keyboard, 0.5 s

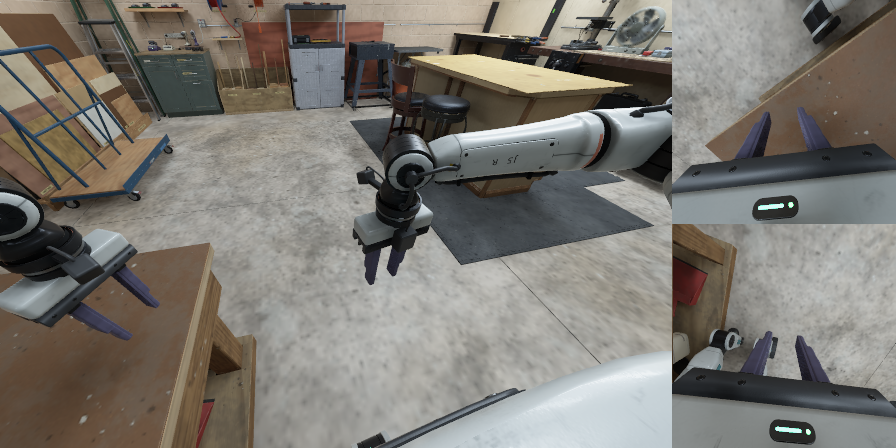R 97 407 281, 0 100 0, 92 0 39, 44. L -369 409 186, 0 100 0, -24 0 -97, 50. Base. Head -18 43. Camera 550, 0 68 73, 100 0 0

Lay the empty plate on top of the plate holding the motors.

R> d3 s1 e1 L> d2 w3 e1 B -59 0 -0.8
